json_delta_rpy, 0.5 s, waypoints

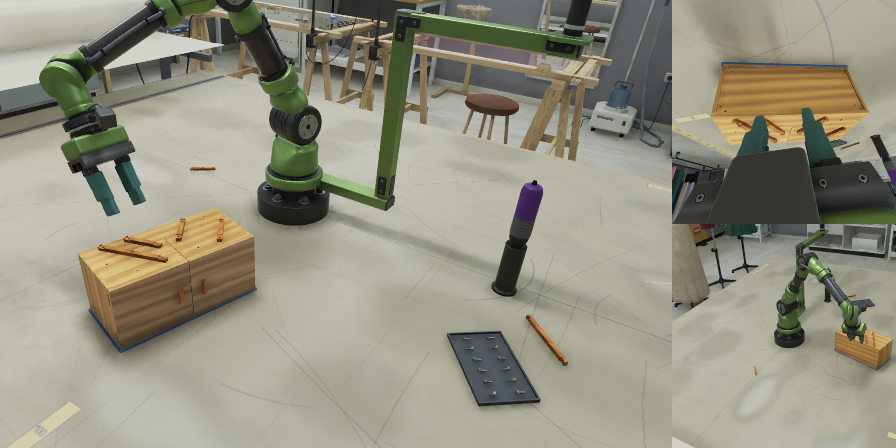R 398 -75 918, 2 48 -88, -100 2 -1, 42. Camera 879 607 1348, -75 -42 -51, -52 85 6

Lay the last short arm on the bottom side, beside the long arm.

{"arm": {"position": {"x": -65.4, "y": -60.5, "z": -5.9}, "rotation": {"roll": -6.3, "pitch": 0.7, "yaw": -20.7}, "grip": 0.57}}
